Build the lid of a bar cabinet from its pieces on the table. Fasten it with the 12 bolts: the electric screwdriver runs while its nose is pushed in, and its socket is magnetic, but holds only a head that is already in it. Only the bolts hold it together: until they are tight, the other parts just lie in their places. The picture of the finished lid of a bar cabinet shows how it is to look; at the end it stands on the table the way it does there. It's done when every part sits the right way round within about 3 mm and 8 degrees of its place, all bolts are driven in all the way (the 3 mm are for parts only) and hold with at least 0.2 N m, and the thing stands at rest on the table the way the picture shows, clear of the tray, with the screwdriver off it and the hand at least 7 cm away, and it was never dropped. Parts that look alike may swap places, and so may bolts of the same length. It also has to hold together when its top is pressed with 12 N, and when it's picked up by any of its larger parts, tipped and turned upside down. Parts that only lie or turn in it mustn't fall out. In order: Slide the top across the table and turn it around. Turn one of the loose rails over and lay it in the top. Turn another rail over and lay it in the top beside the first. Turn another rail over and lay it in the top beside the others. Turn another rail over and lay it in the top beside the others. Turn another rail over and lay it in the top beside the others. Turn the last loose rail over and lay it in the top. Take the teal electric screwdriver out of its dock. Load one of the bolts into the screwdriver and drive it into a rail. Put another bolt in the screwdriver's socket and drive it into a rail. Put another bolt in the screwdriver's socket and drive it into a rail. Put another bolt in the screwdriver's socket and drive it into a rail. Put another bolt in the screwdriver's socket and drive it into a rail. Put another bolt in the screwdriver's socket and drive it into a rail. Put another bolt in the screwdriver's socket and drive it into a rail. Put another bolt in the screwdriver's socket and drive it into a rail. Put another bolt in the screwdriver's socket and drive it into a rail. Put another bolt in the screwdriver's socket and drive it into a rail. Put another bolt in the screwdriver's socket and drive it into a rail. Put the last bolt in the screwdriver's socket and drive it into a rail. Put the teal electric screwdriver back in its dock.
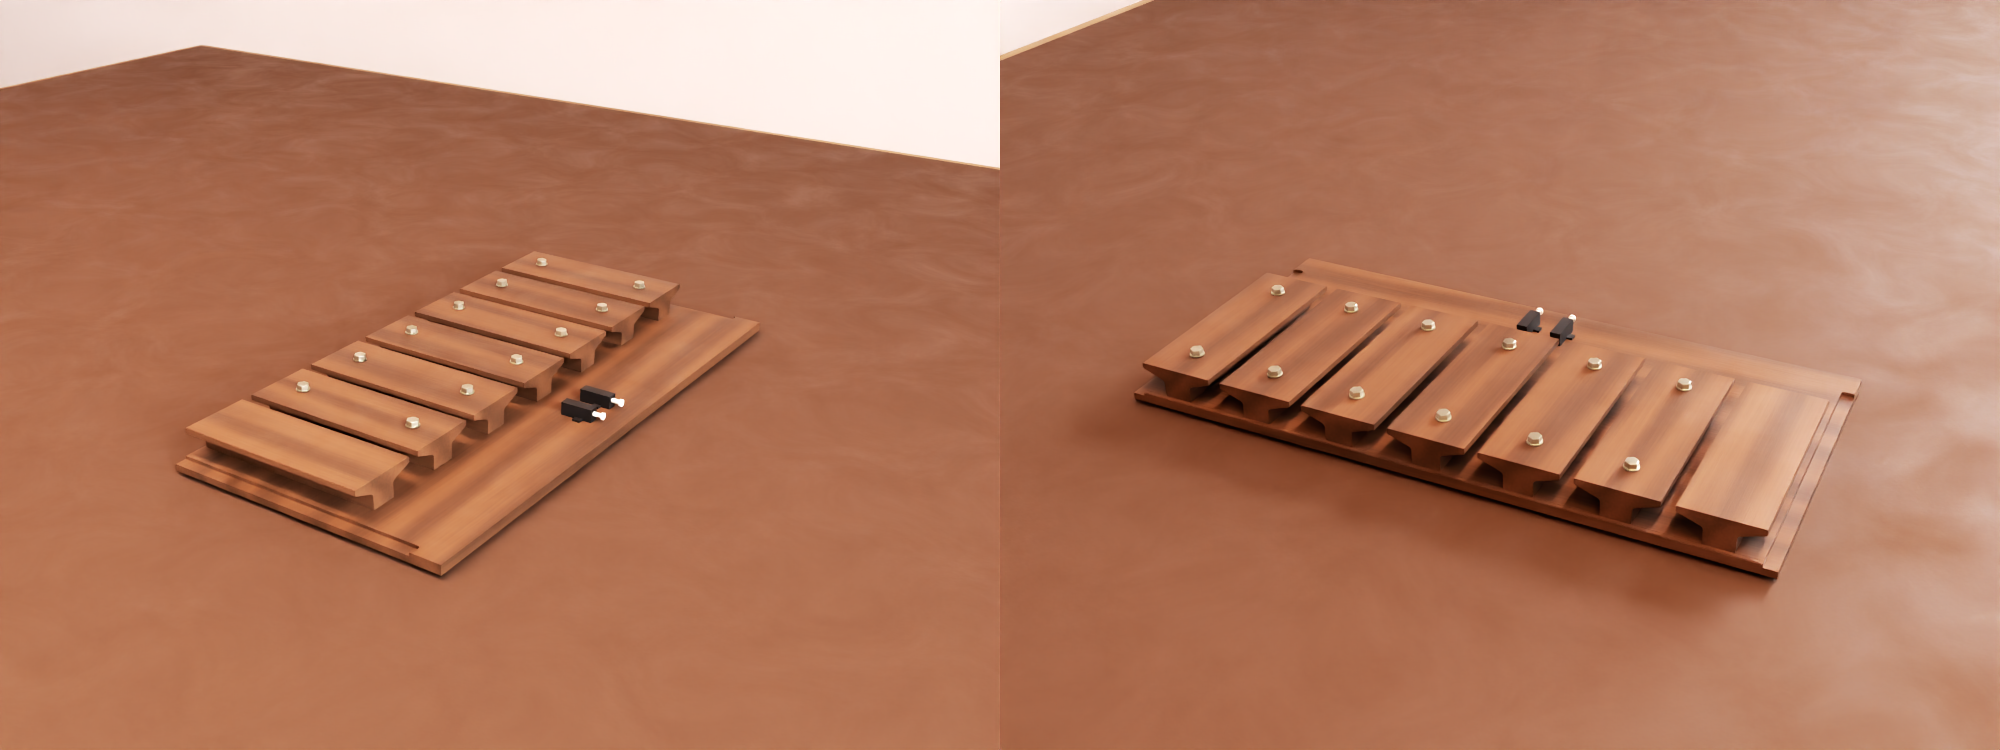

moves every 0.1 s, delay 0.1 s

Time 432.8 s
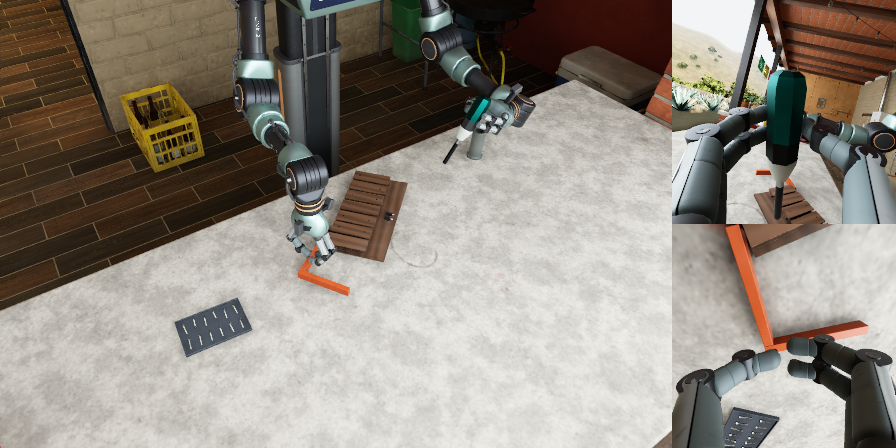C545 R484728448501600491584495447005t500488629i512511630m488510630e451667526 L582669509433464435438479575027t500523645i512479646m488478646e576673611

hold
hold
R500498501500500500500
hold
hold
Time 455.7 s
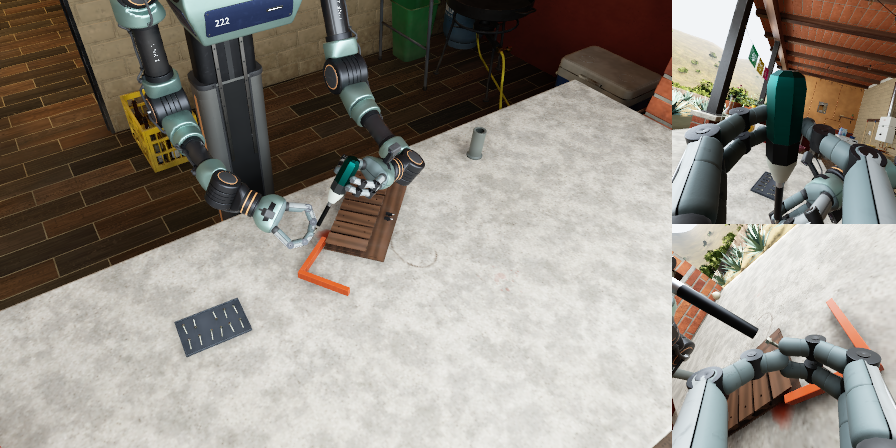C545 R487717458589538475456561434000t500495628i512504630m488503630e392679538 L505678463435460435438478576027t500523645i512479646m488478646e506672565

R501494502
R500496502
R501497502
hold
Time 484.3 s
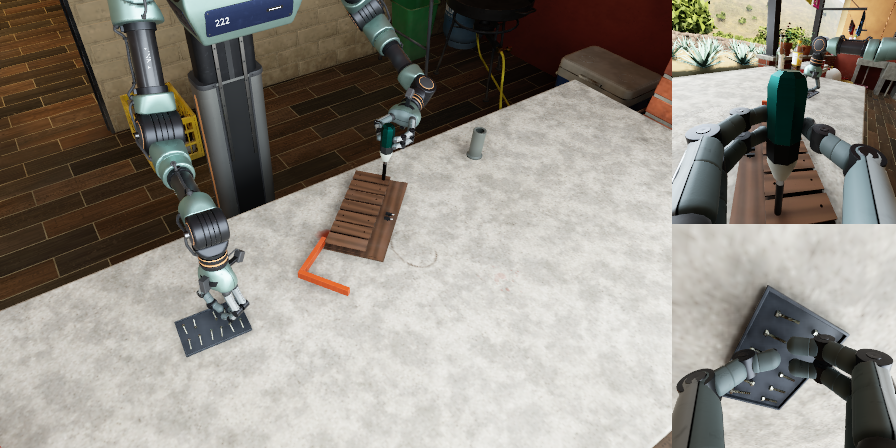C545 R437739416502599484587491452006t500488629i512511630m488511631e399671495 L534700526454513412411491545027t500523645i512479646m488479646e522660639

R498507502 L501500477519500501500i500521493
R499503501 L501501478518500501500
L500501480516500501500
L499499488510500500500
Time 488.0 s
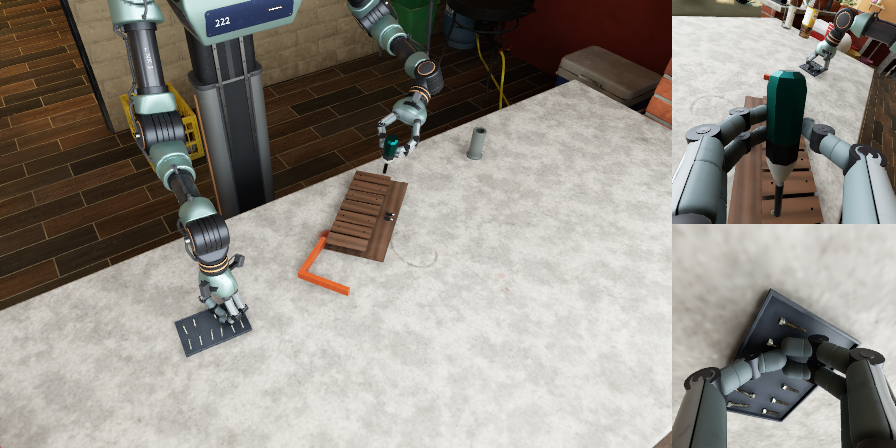C545 R437741416502599484587491452000t500494628i512505629m488505629e399671495 L535697516454538420411477540027t500523645i512479647m488478646e527661633

Rt500502499
Rt500501500i500499501m500499500
hold
hold
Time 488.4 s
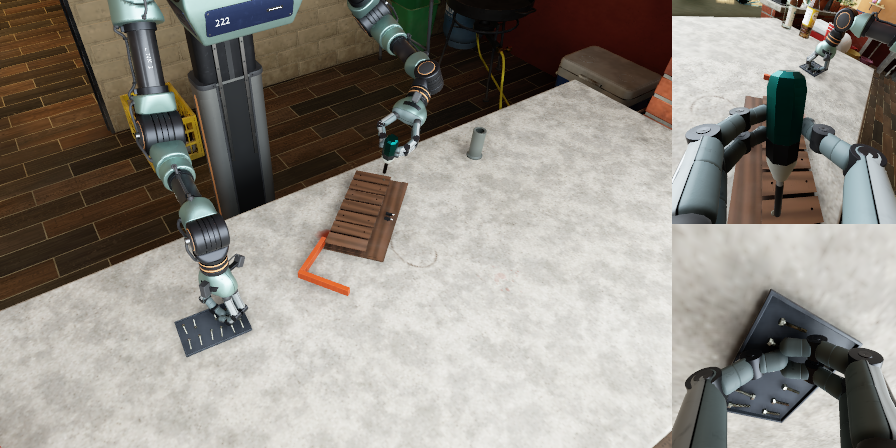C545 R437741416502599484587491452000t500494628i512505629m488504630e399671495 L535697516454538420411477540027t500523645i512479647m488478646e527661633

Ri500499500
hold
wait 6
R499497500 L499497501
R499493500 L499495500
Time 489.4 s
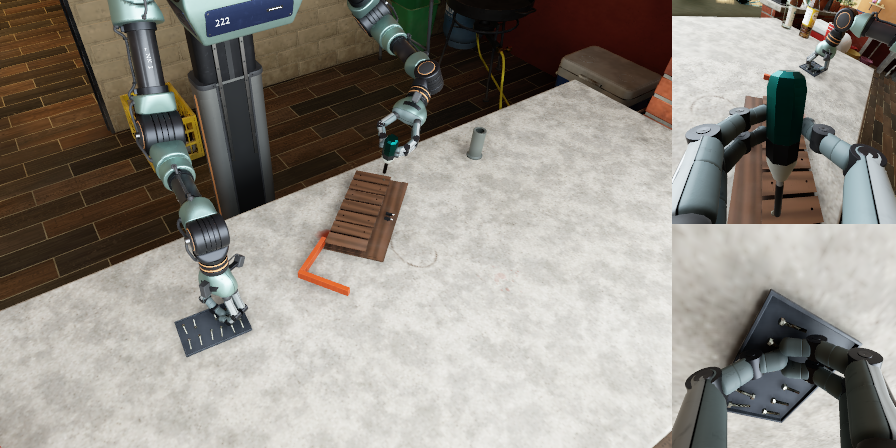C545 R437741416502599485587491452000t500494628i512505629m488504630e399671495 L535697516454538420411477540027t500523645i512479647m488478646e527661633

R502485502500502499500 L498492498499500500500
R506477506501504496500 L497489495499500501500
R513473513503511490500 L495486490498501502500t500473488
R521475522506521483500 L492485485496502503500
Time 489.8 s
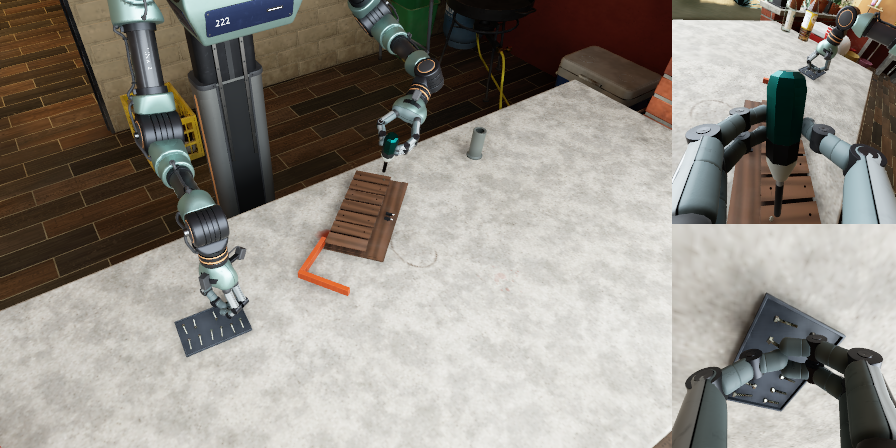C545 R439735418505599485584488448000t500494628i512505629m488504630e398671496 L534694514453537420412476541027t500523645i512479647m488478646e527661633

R525481527511527479500 L489484480494503504500
R526485528514530477500 L487482477492503505500
R524488525517530477500 L486482474490504507500
R523490523519529477500 L487483473489504508500
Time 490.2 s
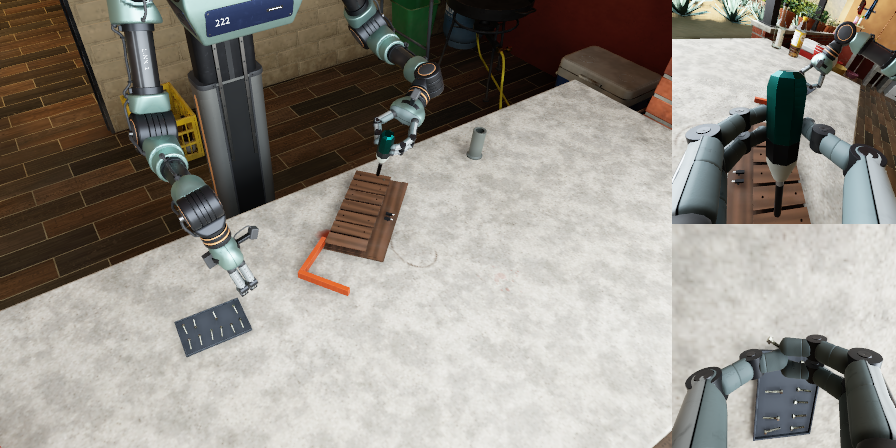C545 R451727430533594495548479415000t500494628i512505629m488504630e391674501 L529687504447524419416475548027t500523645i512479647m488478646e522669622

R523491522521528478500 L488483471489505508500
R524491523524528479500 L488482470488505509500
R523491522526526480500 L488482471488505509500
R523489522528525481500 L487483472488505509500
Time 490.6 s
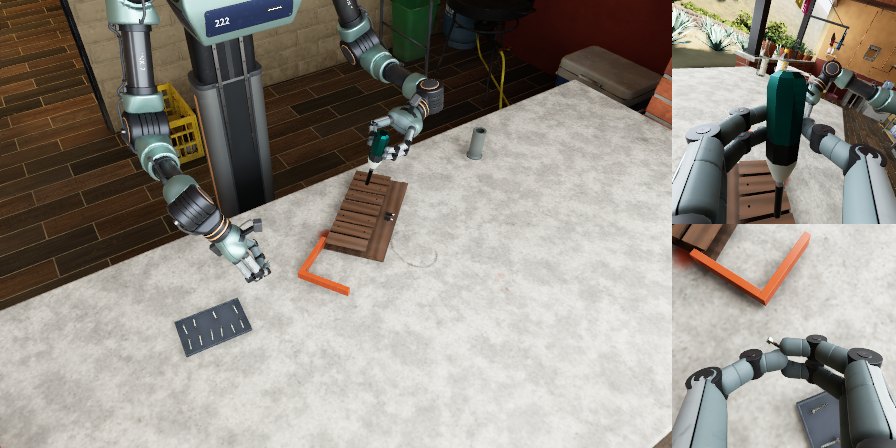C545 R462723439559580505506502400000t500494628i512505629m488504630e386675504 L524679492439502420423473558027t500523645i512479647m488478646e516675605

R522490524529522482500 L487484473488505509500
R525490526531521483500 L487484472488505509500
R527492528533518484500 L487483472488504508500
R530491528533516485500 L487482472489504508500
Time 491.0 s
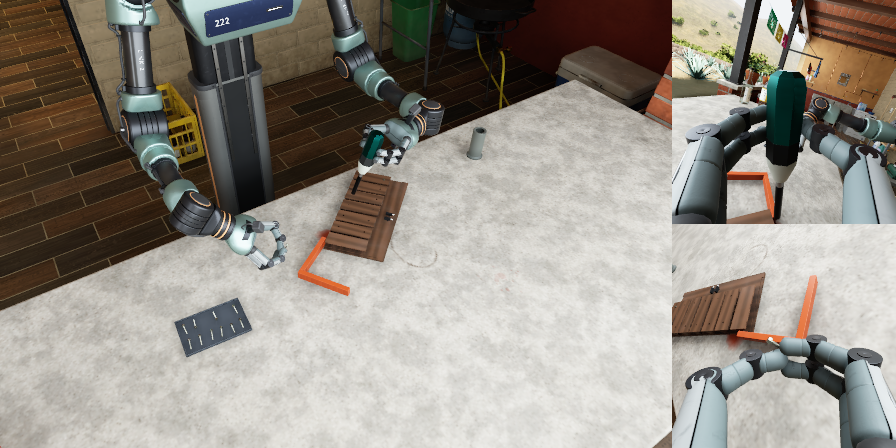C545 R473719450580559515483546413000t500494628i512504629m488504630e386676509 L519673480435481426431475568027t500523645i512479647m488478646e512677588

R530493526528512488500 L487484472490504508500
R528497522519507492500 L486486472491504507500
R523500515511504495500 L486491473493503505500
R515502509 L486497477495502504500
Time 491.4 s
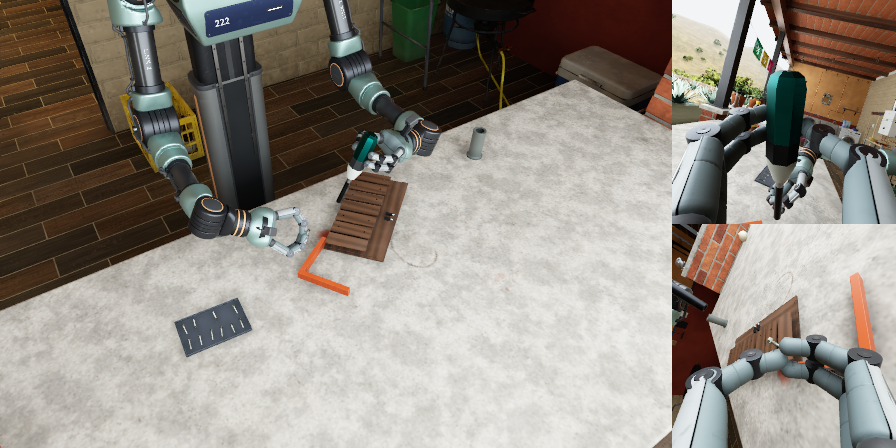C545 R485717458588542520481572433000t500494628i512504629m488504630e392678514 L513667468434465433437477574027t500523645i512479647m488478646e509674573

R508502504 L487504484497501502500i500523491
L489509492
R500499501 L492509498
L495507501
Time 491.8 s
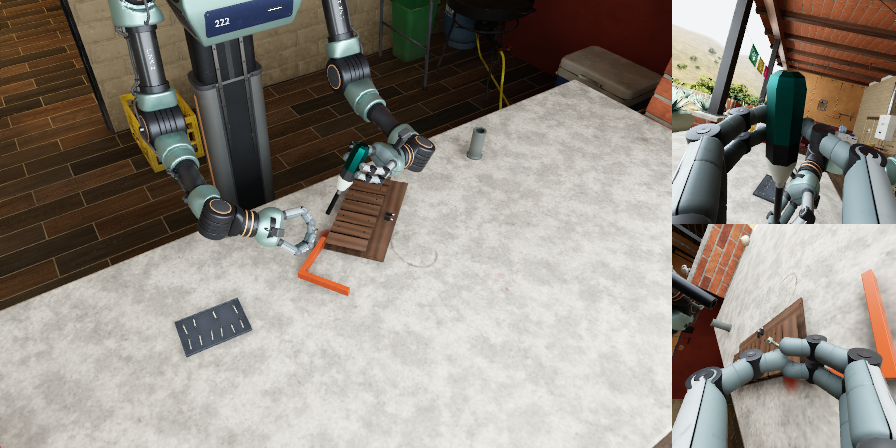C545 R487718459589542520481573434000t500494628i512504629m488504630e394678514 L509670463434462435438478576027t500523645i512479647m488478646e507673567

L498503501
hold
L500498501
hold
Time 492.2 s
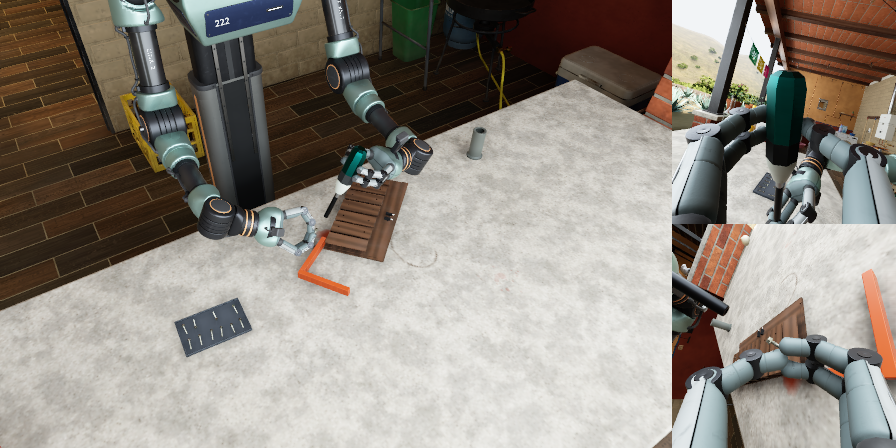C545 R487718459589542520481572434000t500494628i512504629m488504630e394678514 L509672463434463435438478575027t500523645i512479647m488478646e507673567

hold
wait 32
R499499501501498500500 L498499501
R499499501502495501500 L497500500
R499498500504491501500 L495503500
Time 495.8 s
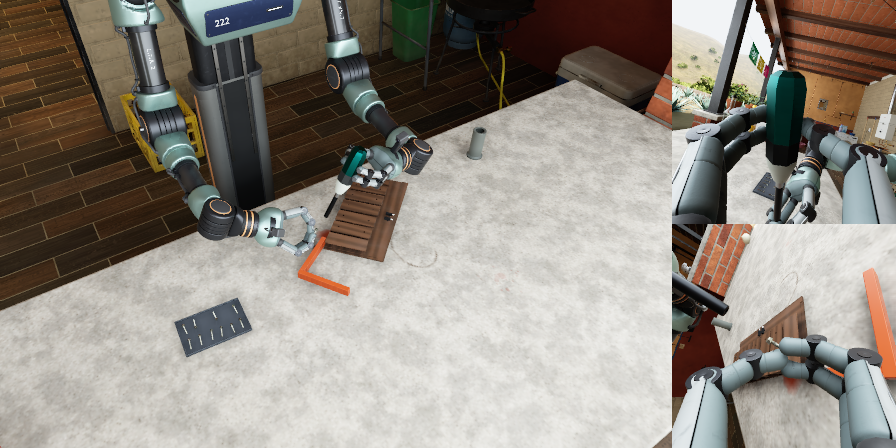C545 R487718459588542522482573434000t500494628i512504629m488504630e394678514 L508672463434463435438478575027t500523645i512479647m488478646e507673567

R499499500506486501500 L493506499
R499499500506486501500 L492509499
R499499500504489501500 L491509498
R499498501502493501500 L493507499
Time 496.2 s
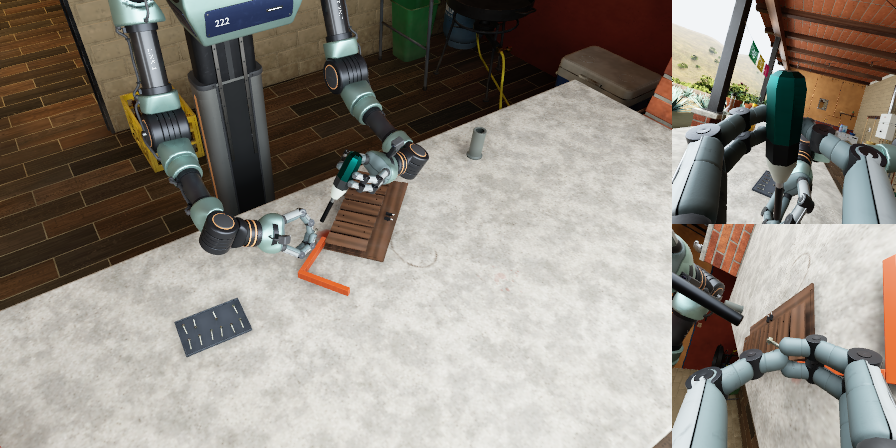C545 R486718459582540541493578438000t500495628i512504629m488504630e400674502 L505676462434463435438478575027t500523645i512479647m488478646e506672566

R499498501 L495504500
L498501501
R500499501500500500500
hold
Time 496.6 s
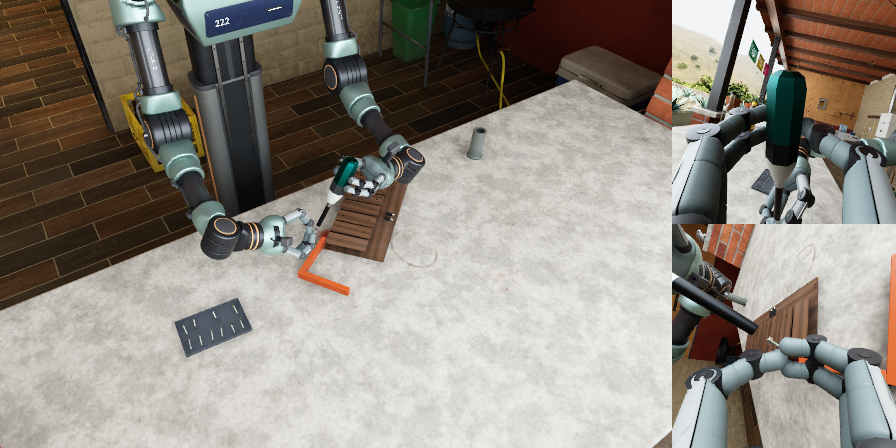C545 R486718459580541544494578438000t500495628i512504629m488504630e401673501 L504678462434463435438478575027t500523645i512479647m488478646e505672565

hold
hold
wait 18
R499498501
R501495501
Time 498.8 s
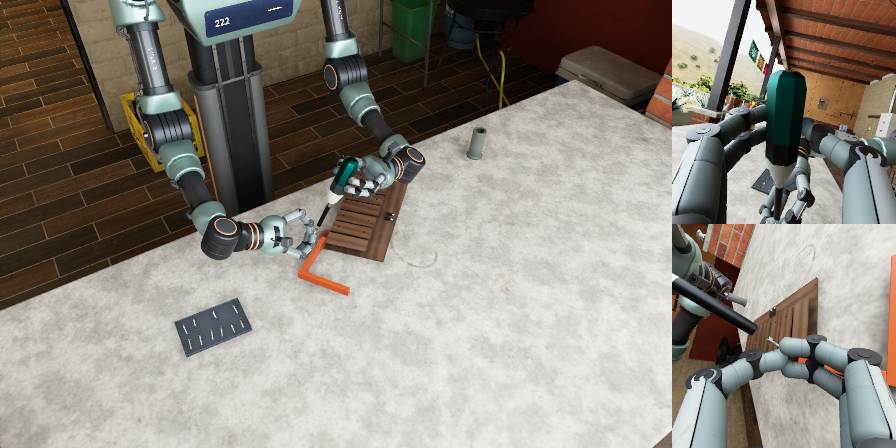C545 R486718459580540544494579438000t500495628i512504629m488504630e401673501 L504678462434463435438478575027t500523645i512479647m488478646e505672565

R502492501
R503492501
R502494501
R501496502
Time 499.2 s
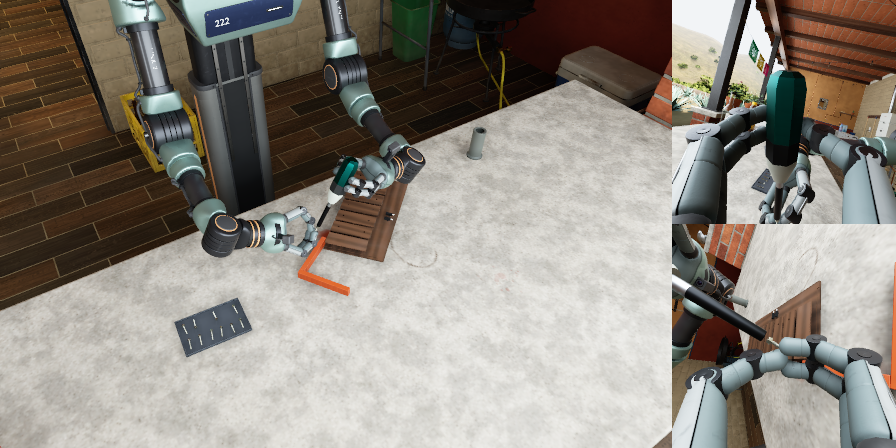C545 R487716459580541544494579438000t500495628i512504629m488504630e402673501 L504678462434463435438478575027t500523645i512479647m488478646e505672565

hold
R500498502
R500497501
R500497501
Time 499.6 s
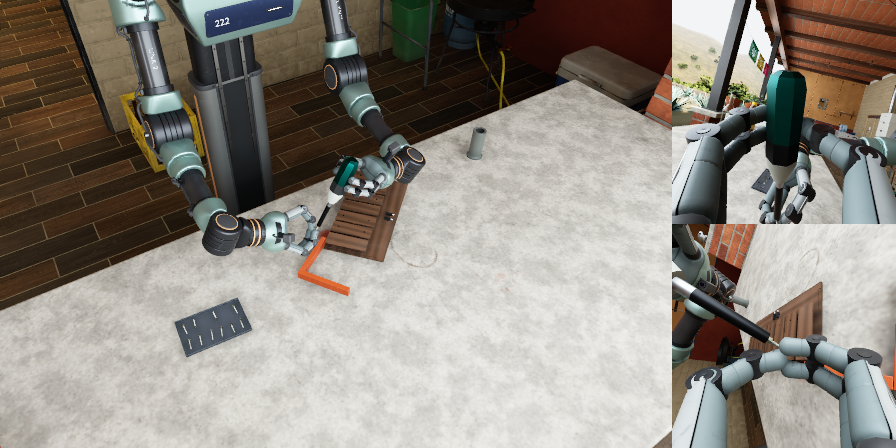C545 R488715460580540544494579438000t500495628i512504629m488504630e402673501 L504678462434463435438478575027t500523645i512479647m488478646e505672565

R500497501 Lt500474489
hold
R501497501
R501497502
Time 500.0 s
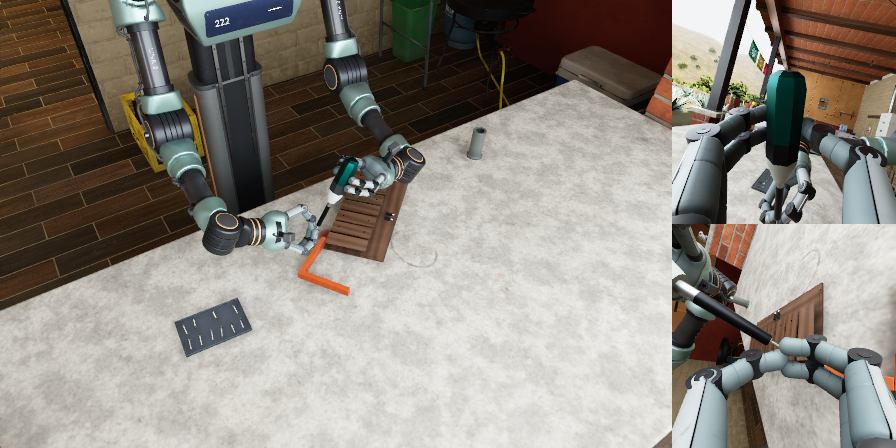C545 R488714459580541544494579438000t500495628i512504629m488504630e402673501 L504678462434463435438478575027t500523645i512479647m488479646e505672565

R501496502
hold
hold
hold
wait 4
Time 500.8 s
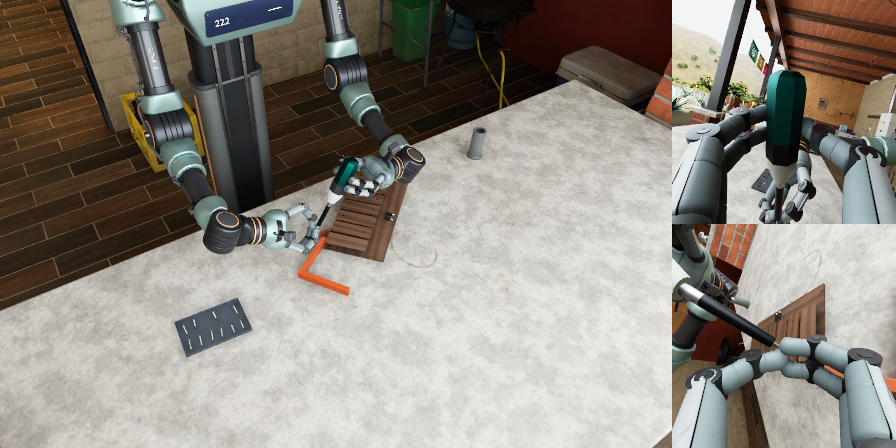C545 R488714460580540544494579438000t500495628i512505630m488504630e402673501 L504678462434463435438478575027t500523645i512479647m488479646e505672565

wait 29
R499500501
Rt500499500i500502500m500502500
Rt500495501i500505501m500505501
R500499501t500494501i500506501m500507501
Ri500505501
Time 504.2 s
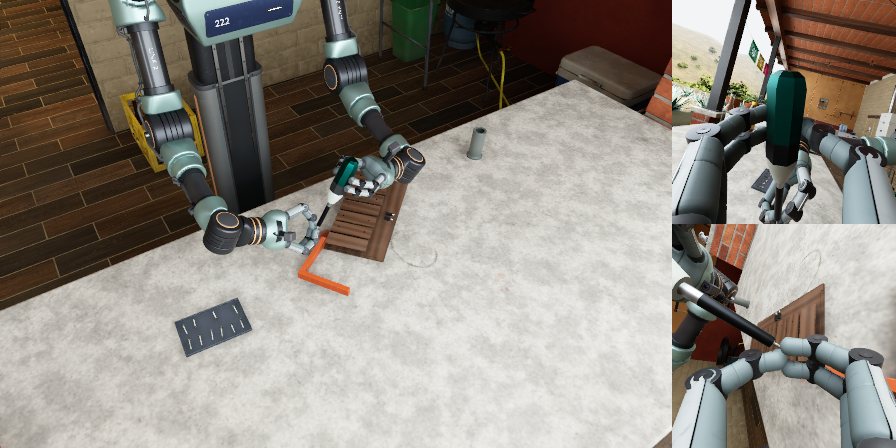C545 R488714460580540544494579438000t500492629i512507630m488507630e402673501 L504678462434463435438478575027t500523645i512479647m488479646e505672565

Rm500503500
hold
Rt500499500
hold
hold
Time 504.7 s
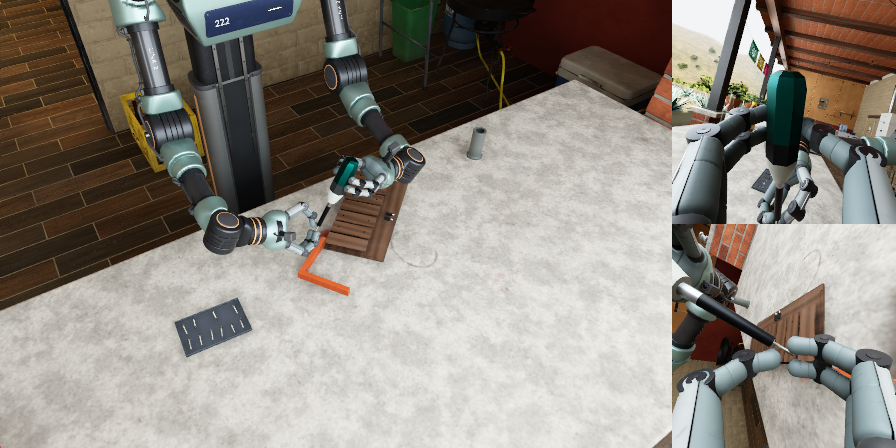C545 R488714460580540544494579438006t500488629i512511631m488511630e402673501 L504678462434463435438478575027t500523645i512479647m488479646e505672565

R498498500 L500497502
R495496498 L502493503
R488494495501500501500 L504489507
R480493490503502505500 L507488517500499499500
R472494484506504512500 L508492531500497498500
